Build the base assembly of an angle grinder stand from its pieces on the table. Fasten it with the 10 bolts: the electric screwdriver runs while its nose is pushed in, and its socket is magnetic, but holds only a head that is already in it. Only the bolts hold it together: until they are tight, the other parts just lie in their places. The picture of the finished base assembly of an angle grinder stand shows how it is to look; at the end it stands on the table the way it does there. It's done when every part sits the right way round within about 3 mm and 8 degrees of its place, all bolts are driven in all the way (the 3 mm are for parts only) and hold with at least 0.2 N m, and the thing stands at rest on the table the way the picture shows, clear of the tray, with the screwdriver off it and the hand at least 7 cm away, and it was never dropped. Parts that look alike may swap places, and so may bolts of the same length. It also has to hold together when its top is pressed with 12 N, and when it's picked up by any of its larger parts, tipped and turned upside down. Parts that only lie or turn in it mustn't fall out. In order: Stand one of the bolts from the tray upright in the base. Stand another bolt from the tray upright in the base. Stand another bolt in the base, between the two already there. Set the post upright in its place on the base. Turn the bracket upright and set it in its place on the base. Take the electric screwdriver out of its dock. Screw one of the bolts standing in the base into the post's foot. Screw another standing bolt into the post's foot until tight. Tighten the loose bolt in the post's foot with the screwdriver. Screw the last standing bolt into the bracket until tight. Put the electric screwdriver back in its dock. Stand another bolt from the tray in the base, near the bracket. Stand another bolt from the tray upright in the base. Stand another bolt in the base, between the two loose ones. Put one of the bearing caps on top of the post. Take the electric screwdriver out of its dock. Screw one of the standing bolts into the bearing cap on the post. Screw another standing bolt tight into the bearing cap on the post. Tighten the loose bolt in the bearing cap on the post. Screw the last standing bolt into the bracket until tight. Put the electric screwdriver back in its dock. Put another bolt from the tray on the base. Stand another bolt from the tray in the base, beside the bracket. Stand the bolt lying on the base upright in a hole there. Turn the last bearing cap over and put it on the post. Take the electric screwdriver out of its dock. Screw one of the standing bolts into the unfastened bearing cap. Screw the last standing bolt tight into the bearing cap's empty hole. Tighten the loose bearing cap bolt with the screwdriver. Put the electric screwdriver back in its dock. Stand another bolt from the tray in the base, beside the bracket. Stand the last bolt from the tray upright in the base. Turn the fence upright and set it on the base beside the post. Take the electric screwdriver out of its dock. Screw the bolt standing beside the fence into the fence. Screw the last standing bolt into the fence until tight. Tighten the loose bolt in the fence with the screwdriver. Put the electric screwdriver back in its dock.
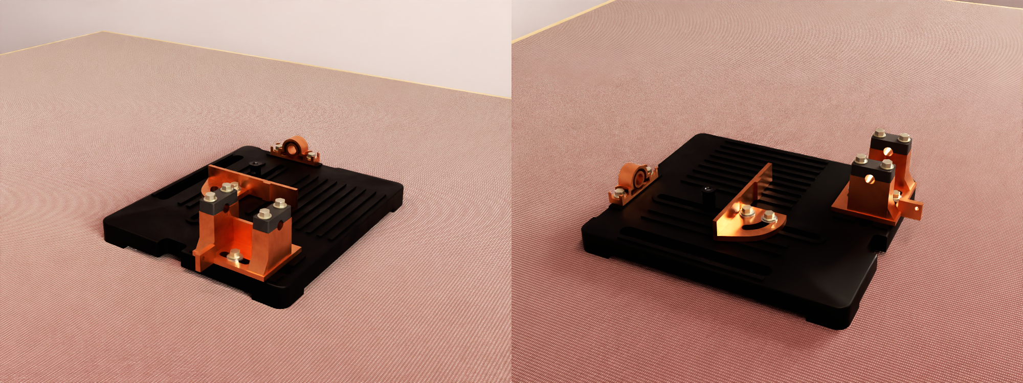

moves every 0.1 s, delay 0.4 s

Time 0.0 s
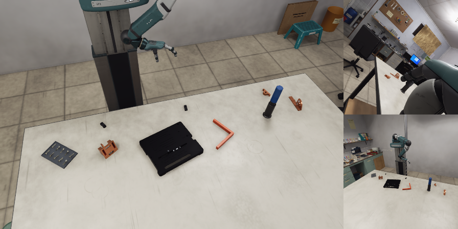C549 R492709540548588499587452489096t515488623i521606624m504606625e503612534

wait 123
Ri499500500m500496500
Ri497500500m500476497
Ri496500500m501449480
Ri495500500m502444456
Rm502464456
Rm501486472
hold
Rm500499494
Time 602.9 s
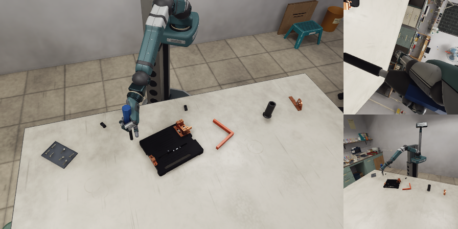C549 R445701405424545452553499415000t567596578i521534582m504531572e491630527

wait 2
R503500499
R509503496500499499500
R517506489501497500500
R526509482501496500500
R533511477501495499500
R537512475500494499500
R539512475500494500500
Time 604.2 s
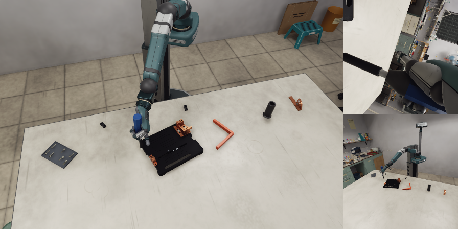C549 R459707394428545447559499420000t567596578i521534582m504531572e497641520

R508510496
R504505499
hold
hold
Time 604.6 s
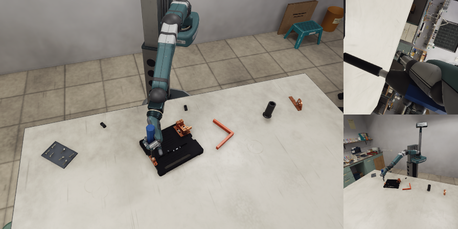C549 R471713387432545443564499423000t567596578i521534582m504531572e500650517

hold
hold
hold
R500498501501500500500
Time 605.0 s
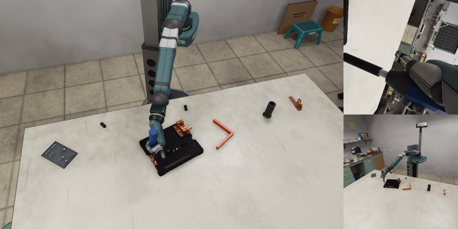C549 R472716386432545442564499424000t567596578i521534582m504531572e501652516

hold
hold
R501499500
hold
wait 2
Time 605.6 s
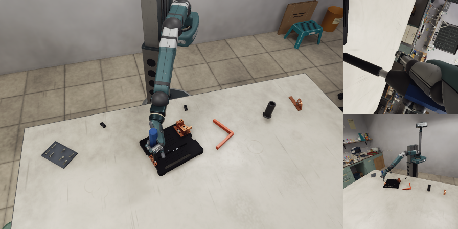C549 R471716386432545442564499424000t567596578i521534582m504531572e501652516

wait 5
R501500501
R501503500
R501506500501500499500
R501507500
R501505500
R501503500
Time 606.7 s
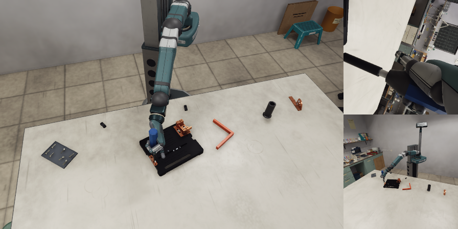C549 R472716386432545442564499424000t567596578i521534582m504531572e501652516

hold
hold
hold
hold
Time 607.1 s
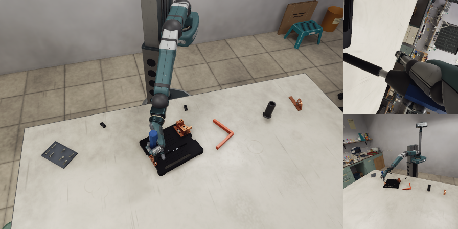C549 R472719386432546442564500424000t567596578i521534582m504531572e501655516

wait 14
R500499501
R500500501
R500502501
R501502501
R501502501
R501501501
hold
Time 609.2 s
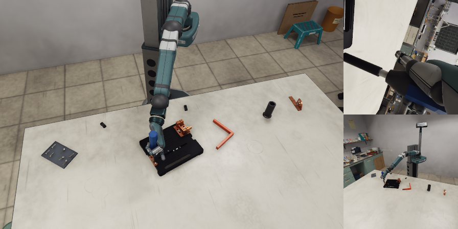C549 R471719386432545443564500423000t567596578i521534582m504531572e501655516

R501500500
hold
hold
hold
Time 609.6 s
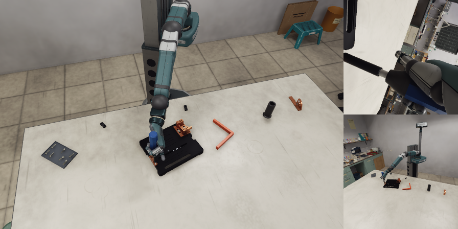C549 R471721386432545443564500423000t567596578i521534582m504531572e501655516

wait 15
R501500501
R501501501
R501501501
R501501500
hold
